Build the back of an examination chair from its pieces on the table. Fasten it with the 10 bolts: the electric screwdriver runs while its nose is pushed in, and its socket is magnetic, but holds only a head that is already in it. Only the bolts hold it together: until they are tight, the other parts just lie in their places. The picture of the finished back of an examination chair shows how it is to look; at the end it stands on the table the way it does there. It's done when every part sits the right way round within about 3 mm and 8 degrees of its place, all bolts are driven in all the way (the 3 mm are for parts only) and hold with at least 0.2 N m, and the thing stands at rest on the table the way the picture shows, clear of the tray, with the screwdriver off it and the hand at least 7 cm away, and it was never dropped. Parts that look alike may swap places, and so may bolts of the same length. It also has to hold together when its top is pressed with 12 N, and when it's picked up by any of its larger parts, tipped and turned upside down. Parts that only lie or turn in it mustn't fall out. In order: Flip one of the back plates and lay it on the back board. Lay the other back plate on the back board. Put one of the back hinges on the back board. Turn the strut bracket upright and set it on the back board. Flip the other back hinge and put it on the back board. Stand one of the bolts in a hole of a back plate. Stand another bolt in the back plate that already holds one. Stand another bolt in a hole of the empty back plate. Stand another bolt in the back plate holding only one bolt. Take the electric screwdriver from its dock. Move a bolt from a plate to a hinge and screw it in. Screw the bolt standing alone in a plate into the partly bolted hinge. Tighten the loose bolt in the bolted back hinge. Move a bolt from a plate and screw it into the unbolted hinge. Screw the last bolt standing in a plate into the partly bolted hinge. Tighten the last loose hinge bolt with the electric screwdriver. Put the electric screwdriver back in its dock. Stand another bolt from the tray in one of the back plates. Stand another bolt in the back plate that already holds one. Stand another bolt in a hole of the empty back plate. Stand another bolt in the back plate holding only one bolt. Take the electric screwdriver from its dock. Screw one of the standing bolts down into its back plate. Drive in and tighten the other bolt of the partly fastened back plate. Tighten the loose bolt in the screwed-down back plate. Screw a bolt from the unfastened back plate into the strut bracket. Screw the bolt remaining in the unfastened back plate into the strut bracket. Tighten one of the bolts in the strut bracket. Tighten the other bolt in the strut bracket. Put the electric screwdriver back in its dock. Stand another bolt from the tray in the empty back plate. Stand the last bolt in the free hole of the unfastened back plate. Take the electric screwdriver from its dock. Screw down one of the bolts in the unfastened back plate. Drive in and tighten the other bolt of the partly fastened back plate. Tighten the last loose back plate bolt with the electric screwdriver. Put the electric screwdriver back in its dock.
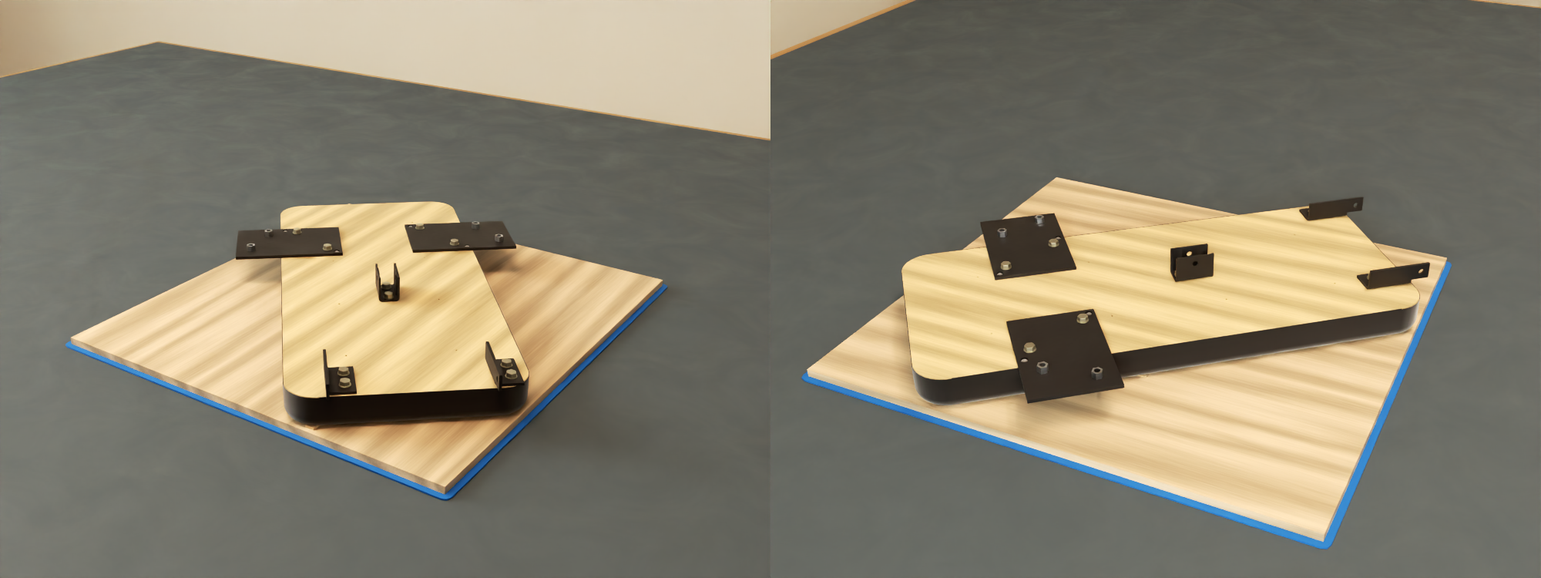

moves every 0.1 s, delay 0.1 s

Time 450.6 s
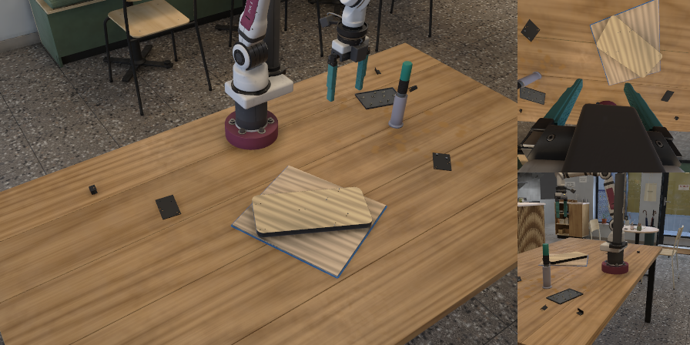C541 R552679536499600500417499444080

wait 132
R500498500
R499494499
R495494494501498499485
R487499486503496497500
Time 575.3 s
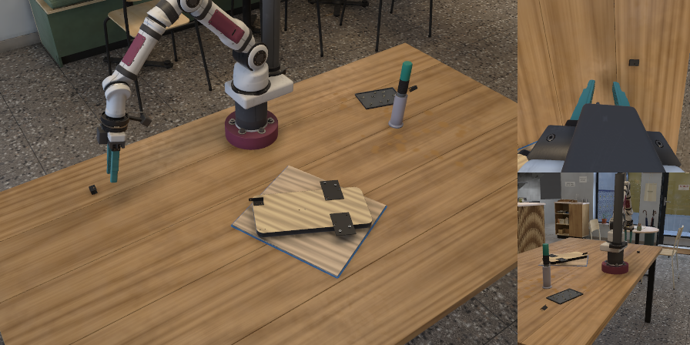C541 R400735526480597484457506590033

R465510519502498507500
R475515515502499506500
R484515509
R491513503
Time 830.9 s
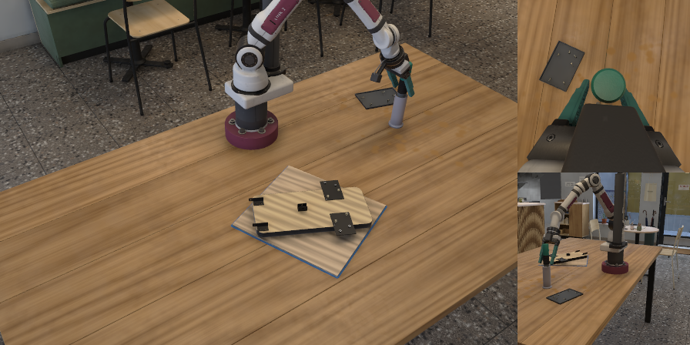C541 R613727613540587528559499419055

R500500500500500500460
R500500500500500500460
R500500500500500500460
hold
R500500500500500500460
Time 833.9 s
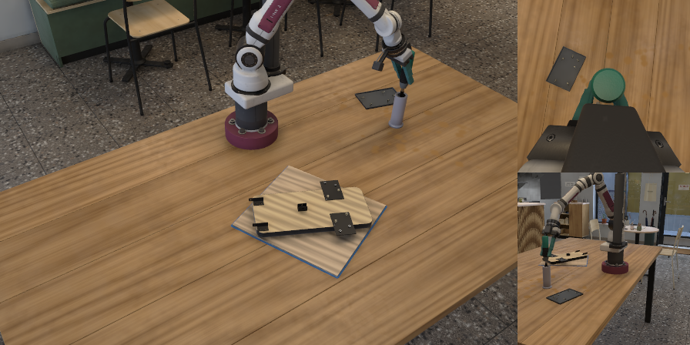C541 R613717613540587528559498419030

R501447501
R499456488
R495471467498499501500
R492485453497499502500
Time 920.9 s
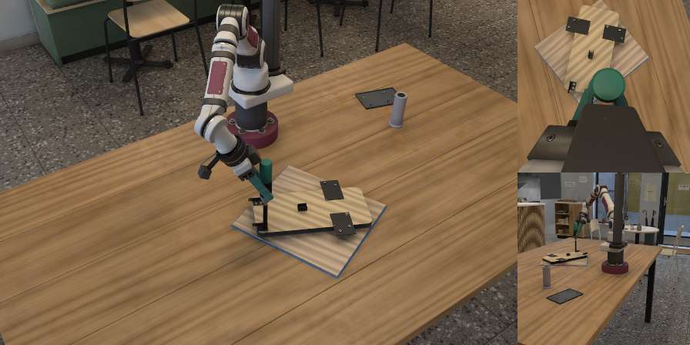C541 R504720489548587510523499403030

R500493500
R505487500
R515485500
R527487501
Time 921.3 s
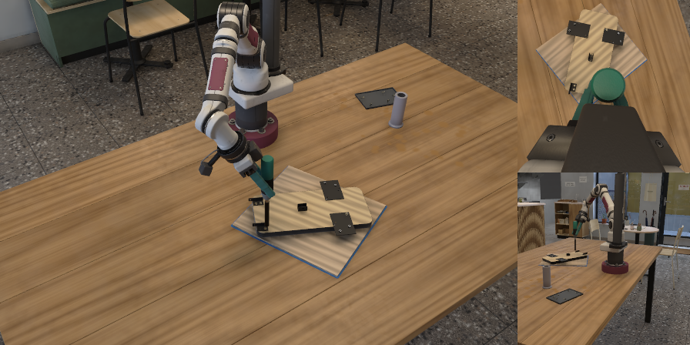C541 R506717489548587510523499403030

R540490503500500500500
R546492504
R548493506500499500500
R548495508
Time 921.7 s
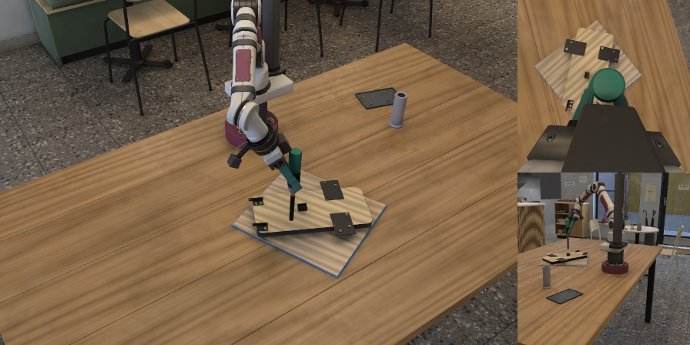C541 R521714490547587510523499403030

R547497510
R546498513500501499500
R546497515
R542498515
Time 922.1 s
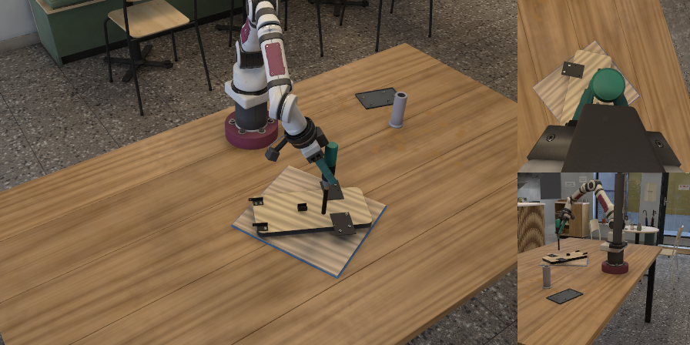C541 R544712495547588510523499403030

R534502513500500498500
R523505510
R512507506
R505506503
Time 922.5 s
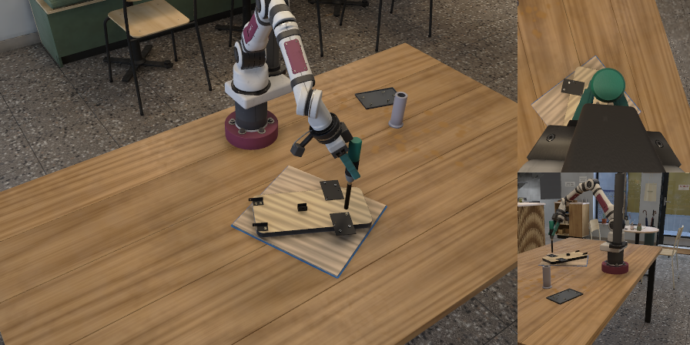C541 R557714500548587510523498403030

R501503501
hold
hold
hold
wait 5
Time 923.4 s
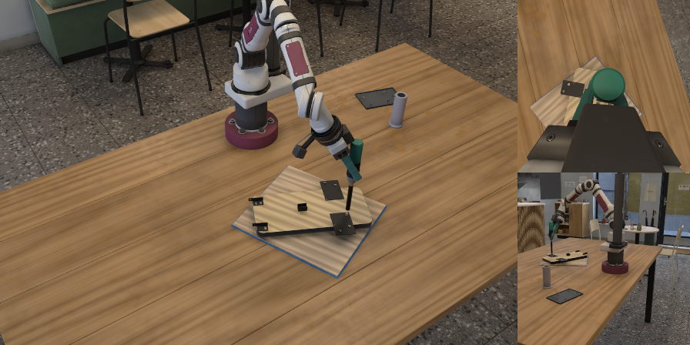C541 R558715501548587510523498403030

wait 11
R499501500
R499503501
R499504501
R500505500
R501506500
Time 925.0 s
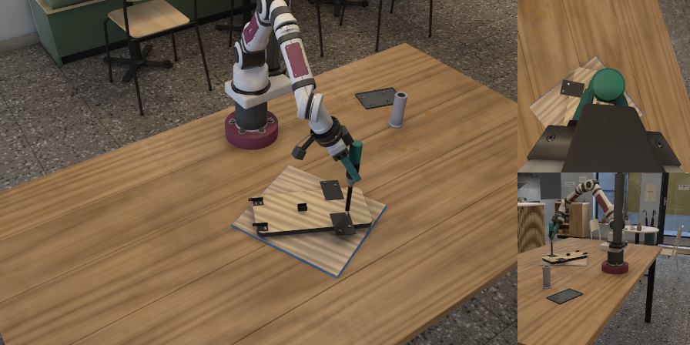C541 R558716501549587510523498403030

R501505500
R500503500
R499502500
R499501501
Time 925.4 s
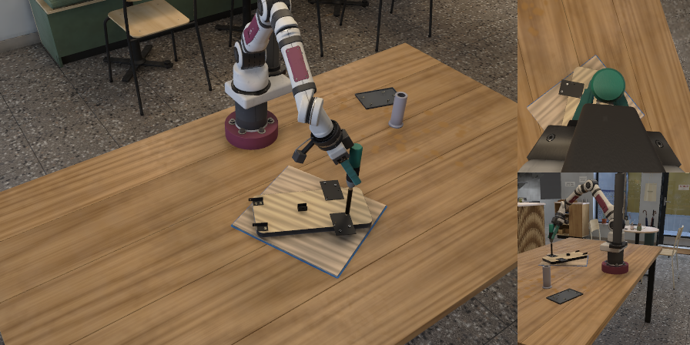C541 R558719501548587510523498403030

R499501501
R499501501
R498501501
R499501501
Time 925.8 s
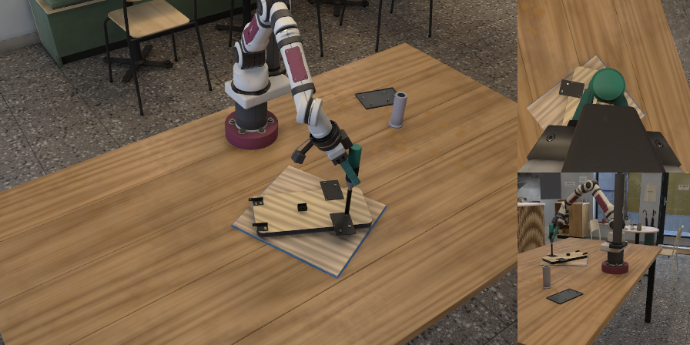C541 R558719501549587510523498403030

R501501501
R502501501
R502501499501500501500
R501501498
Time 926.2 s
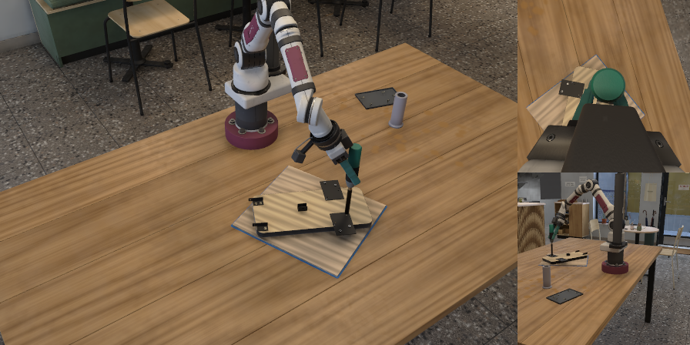C541 R558719502549587509523498403030

R500501497
R499501498
R498501499
R498501501
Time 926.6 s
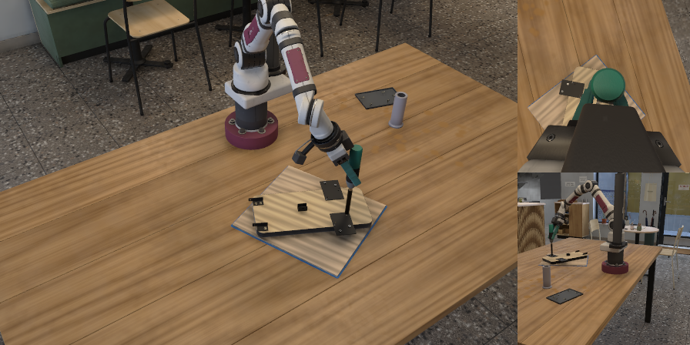C541 R558719501548587511523500403030

R499501502
R501501501
R502501500
hold
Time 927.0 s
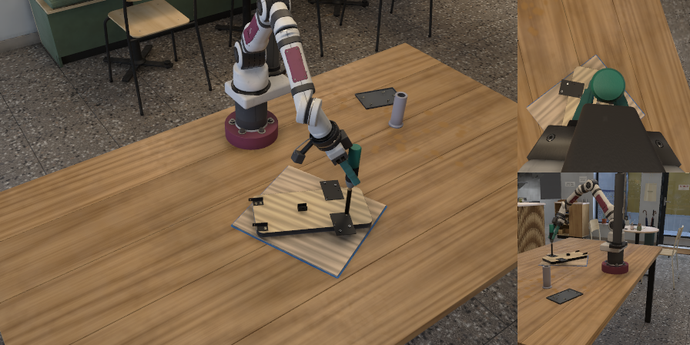C541 R558719501549587510523498403030

R501501500
hold
hold
hold
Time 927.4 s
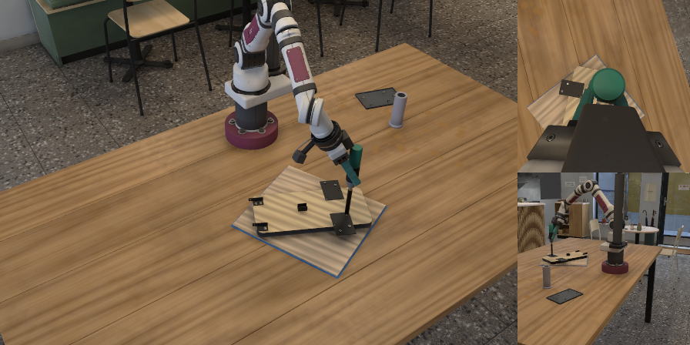C541 R558719501548587510523499403030

hold
hold
R500500499
hold
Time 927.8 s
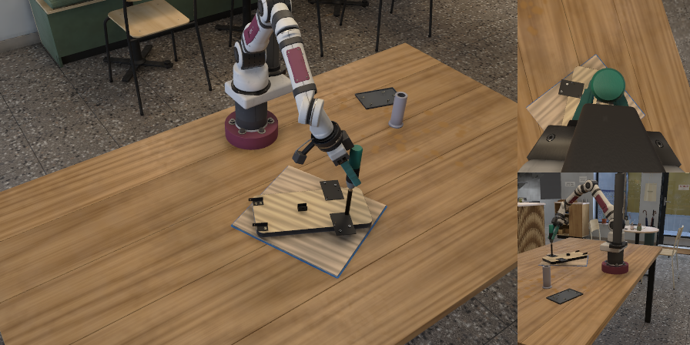C541 R558720501548587510523499403030

R500499499
R500500499
R499500499
R498499500
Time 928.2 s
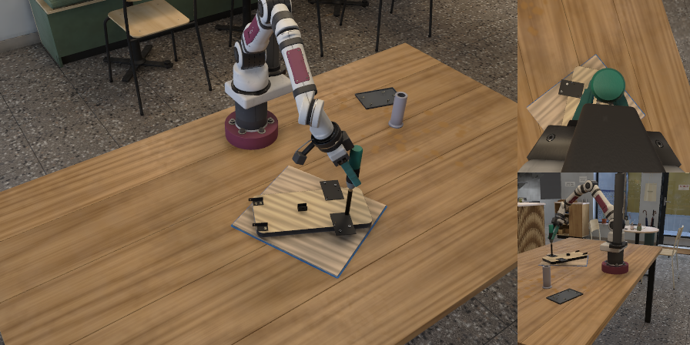C541 R558720501548587511523499403030

R499500501
R502500501
R502500501
R500500502
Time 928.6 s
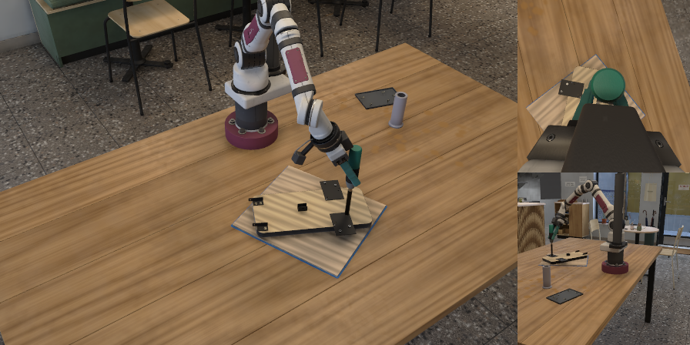C541 R558720501549587510523499403030

hold
R499500500
R499500499
hold
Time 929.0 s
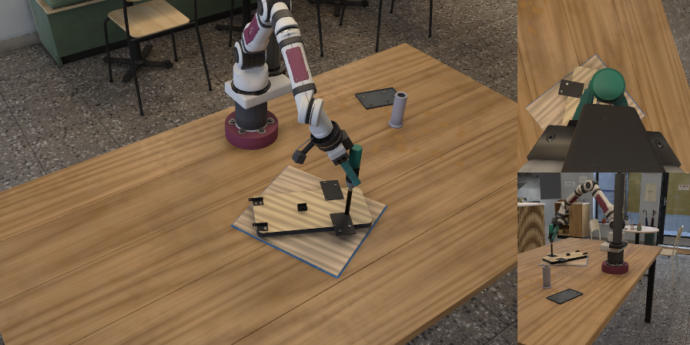C541 R558720501548587510523498403030

hold
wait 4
R500499500
R500495500
R500491500
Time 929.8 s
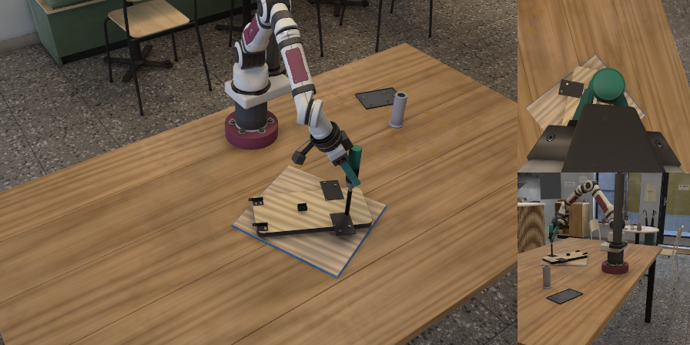C541 R558720501549587510523499403030

R500487501
R500486501
R500489500
R500493500500500499500
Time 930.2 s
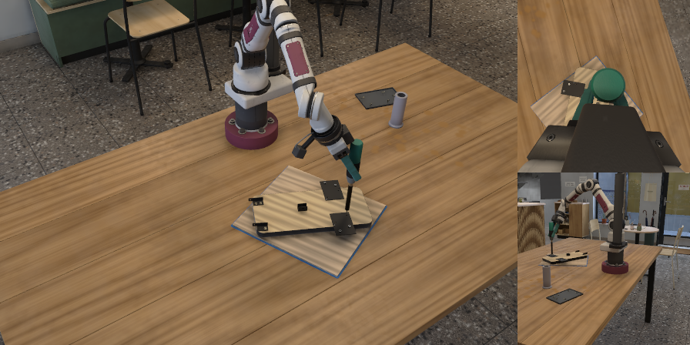C541 R558715501548587510523499403030

hold
hold
R500499500
hold
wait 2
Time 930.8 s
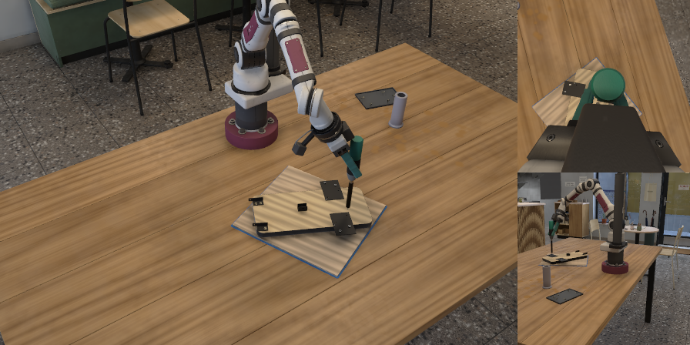C541 R558713501549587510523499403030

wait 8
R499497499
R496493498
R489493494
R480495490
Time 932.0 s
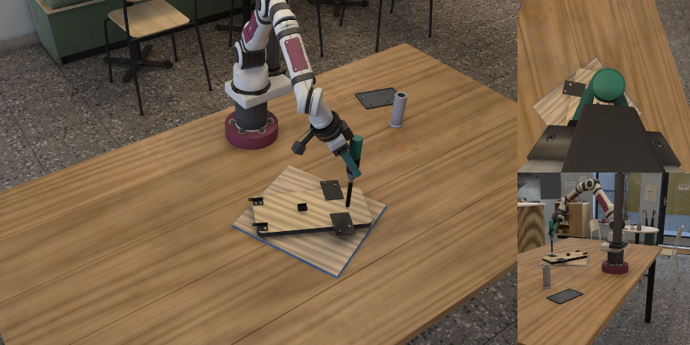C541 R557712501549587510523499403030

R469498487500500501500
R460501484
R453502484500499501500
R449502486
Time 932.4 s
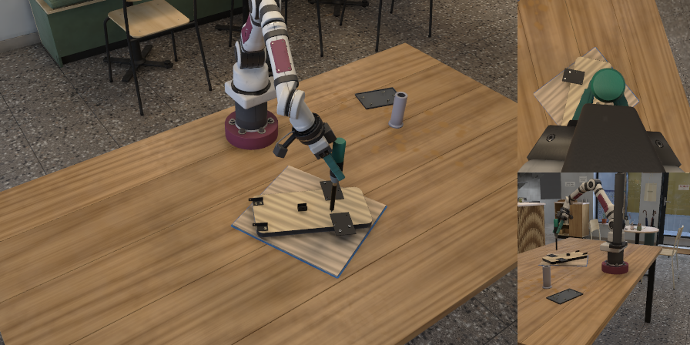C541 R547711496548587510523499403030

R449502489
R449501490
R450501492
R452501496
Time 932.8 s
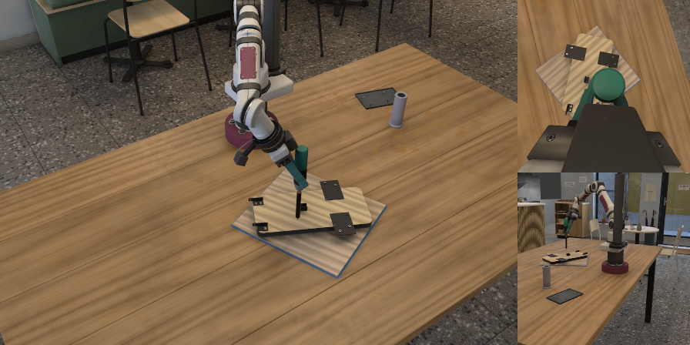C541 R522712490548587511524499403030

R458504498500501500500
R465509499
R477511500
R489511500
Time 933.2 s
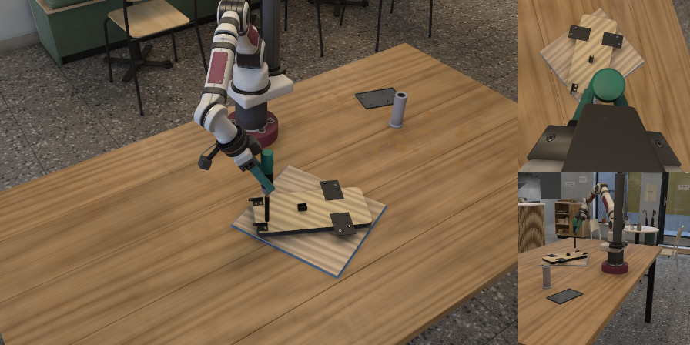C541 R504714489549587510523499403030

R496508500
hold
hold
hold
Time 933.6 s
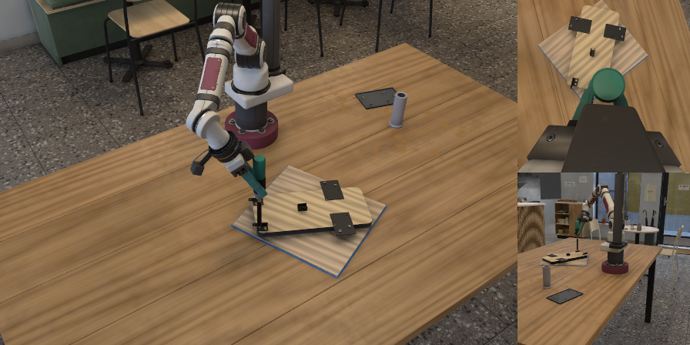C541 R501717489548587510523499403030

hold
hold
hold
hold
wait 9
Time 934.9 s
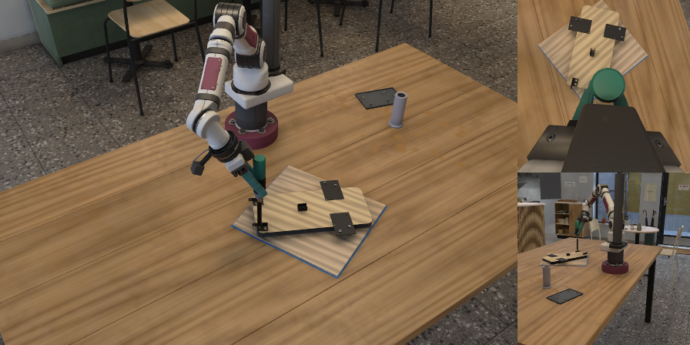C541 R501717489548587510523499403030

hold
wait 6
R500500500
R501502500
R501502499
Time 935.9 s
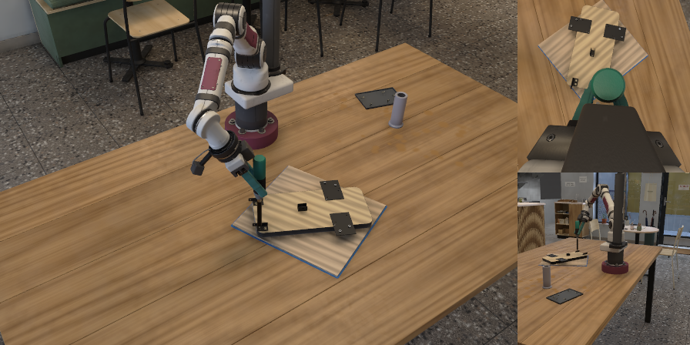C541 R501718489548587510523499403030

R501502499
hold
R500501500
R500501500
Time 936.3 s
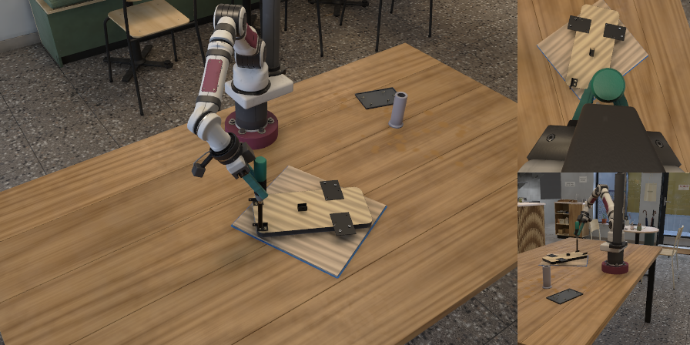C541 R501719489548587510523499403030

R500501500
R500501500
hold
hold
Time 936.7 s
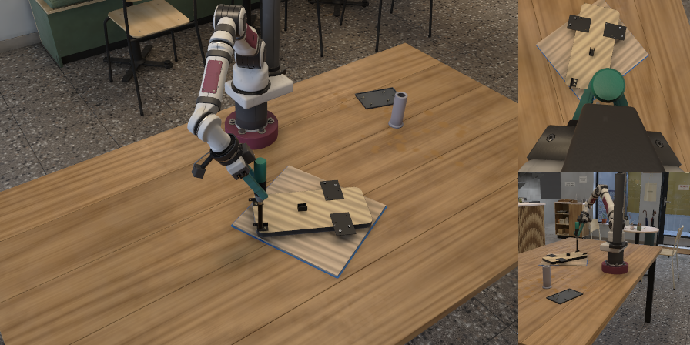C541 R501719489548587510523499403030

hold
hold
hold
hold
hold
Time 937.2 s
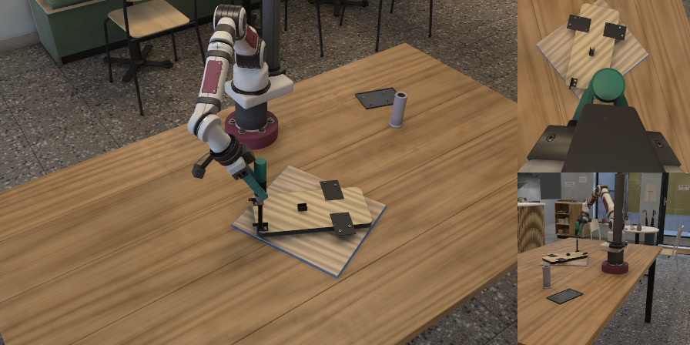C541 R501719489548587510523499403030

R500500499
R500501499
R501501499
R501501499
R501501499
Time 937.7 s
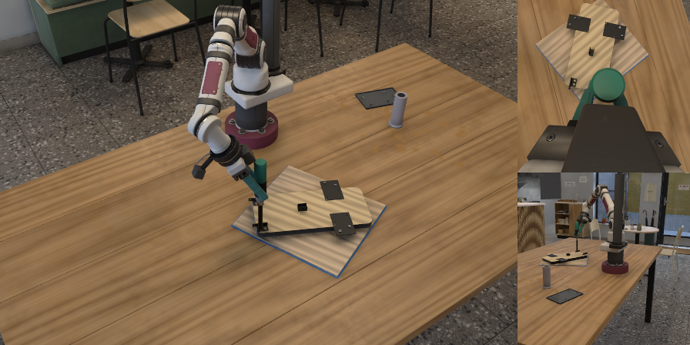C541 R501720489548587510523499403030

R500502499
R499502500
hold
R499501501
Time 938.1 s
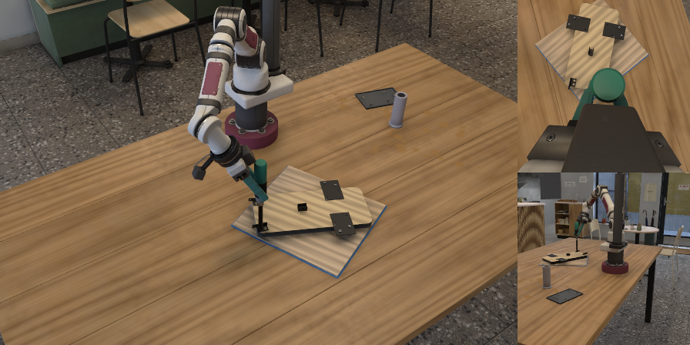C541 R501720488548587510523499403030

R499502502
R500502502
hold
R501502500
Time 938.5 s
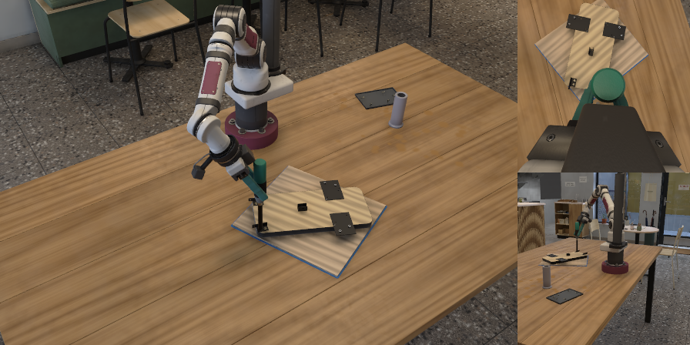C541 R501720489549587510522498403030

R501502500
R500502500
R499502499
hold
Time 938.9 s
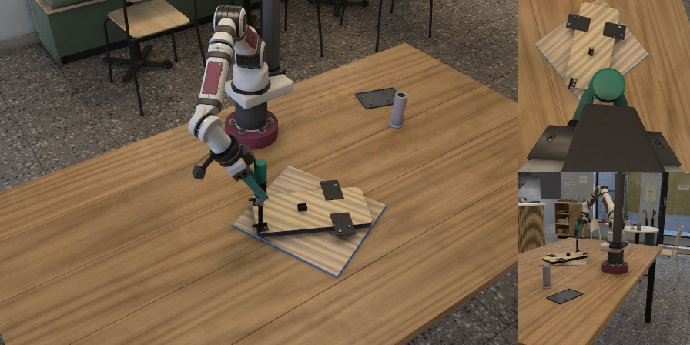C541 R501720489548587510523499403030

R500502501
hold
hold
hold
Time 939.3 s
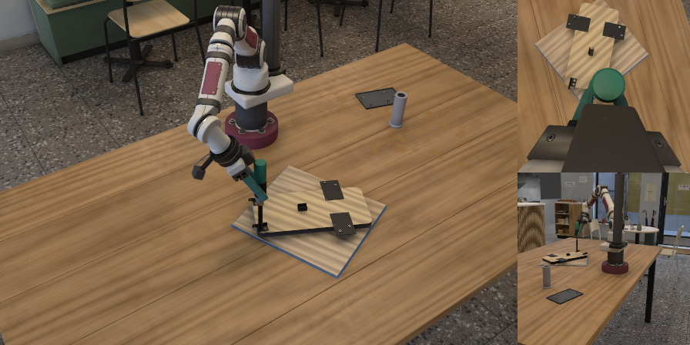C541 R501720488548587510523498403030

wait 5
R500502500
R500503500
R500504501
R500505501
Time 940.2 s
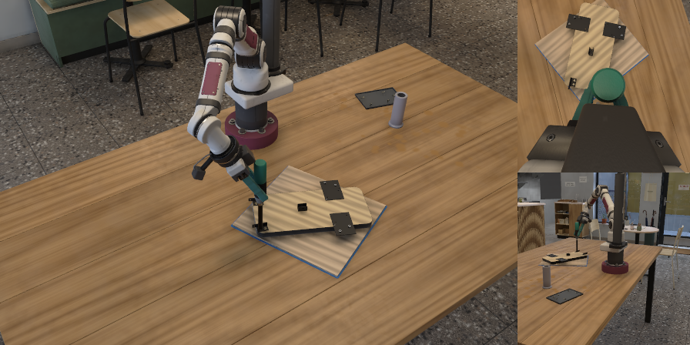C541 R501720488548587510523499403030

hold
R501504500
hold
hold
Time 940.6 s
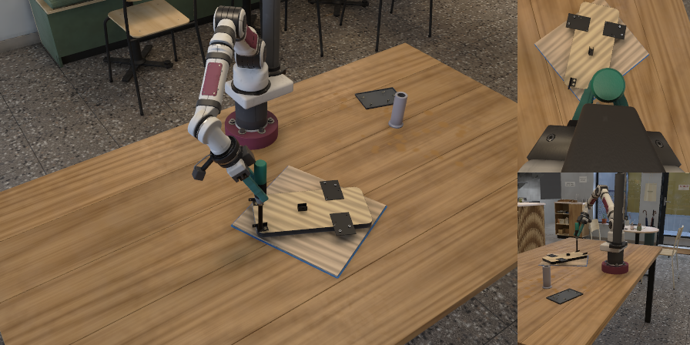C541 R501721489548587510523499403030

hold
R500504500
hold
hold
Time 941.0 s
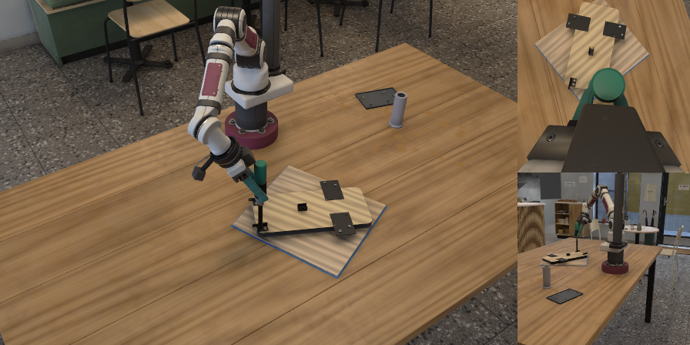C541 R501721488548587510523499403030

R500503500
hold
hold
R501504501
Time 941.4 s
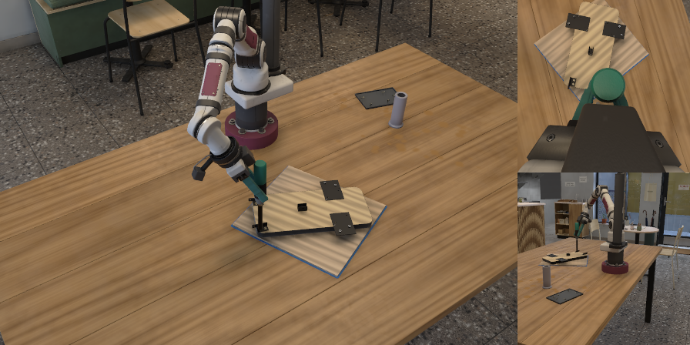C541 R501721488548587510523499403030

hold
R500505501
hold
hold
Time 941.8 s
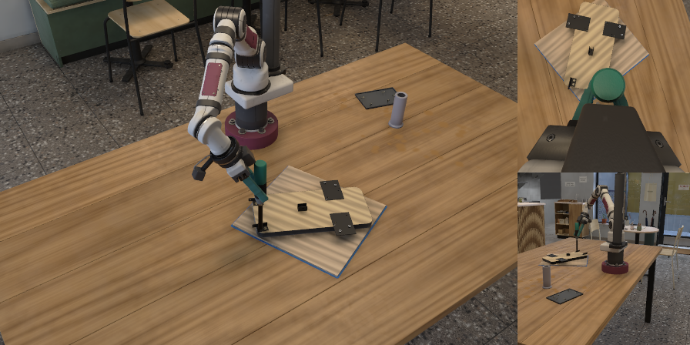C541 R501721488549587510523499403030

hold
hold
hold
hold
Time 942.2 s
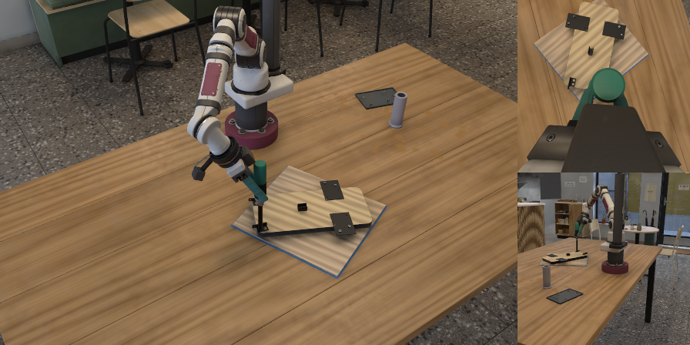C541 R501721488548587510522498403030

hold
hold
hold
hold
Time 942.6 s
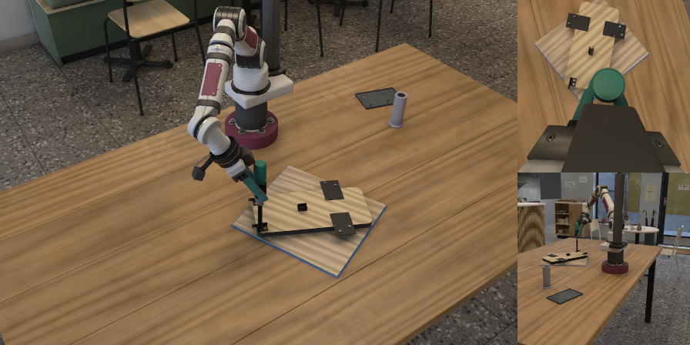C541 R501721488548587510523499403030

hold
hold
hold
hold
